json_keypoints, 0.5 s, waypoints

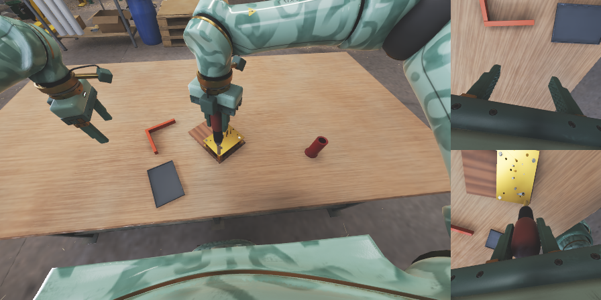R 458 -9 200, 0 1 -100, -50 -87 -1, 35. L 491 317 183, 0 0 -100, -98 -20 0, 80. Base. Camera 171 -6 513, 54 -5 -84, -9 -100 0
{"right": {"points": [457.9, -10.3, 319.5, 472.1, 14.7, 199.8, 444.6, -33.4, 199.3]}, "left": {"points": [491.6, 317.0, 302.5, 442.2, 306.6, 182.7, 540.1, 326.7, 182.3]}, "base": [0.0, 0.0, 0.000]}

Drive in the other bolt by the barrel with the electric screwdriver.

{"right": {"points": [458.3, -11.0, 315.3, 469.2, 9.8, 195.4, 446.6, -29.6, 195.1]}, "left": {"points": [492.2, 316.9, 302.2, 442.8, 306.6, 182.5, 540.6, 326.6, 182.0]}, "base": [0.0, 0.1, 0.000]}
